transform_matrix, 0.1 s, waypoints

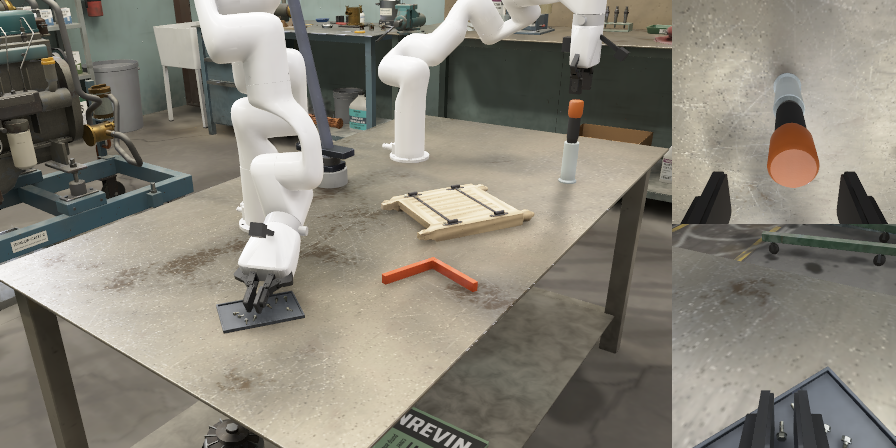R 352 -644 39, 35 -83 -43, -92 -39 0, 11. L 556 384 271, 0 0 -100, -2 -100 0, 62. Camera 1088 -1303 596, -58 71 -39, 78 62 -3
right matrix: 0.174 -0.920 0.351 0.352 -0.398 -0.392 -0.829 -0.644 0.901 0.004 -0.434 0.039; gripper: 0.011
left matrix: 1.000 -0.018 0.001 0.556 -0.018 -1.000 -0.003 0.384 0.001 0.003 -1.000 0.271; gripper: 0.062

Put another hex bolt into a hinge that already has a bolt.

right matrix: 0.176 -0.917 0.357 0.354 -0.396 -0.399 -0.827 -0.644 0.901 0.004 -0.434 0.034
left matrix: 1.000 -0.022 0.004 0.556 -0.022 -1.000 0.002 0.383 0.004 -0.002 -1.000 0.272
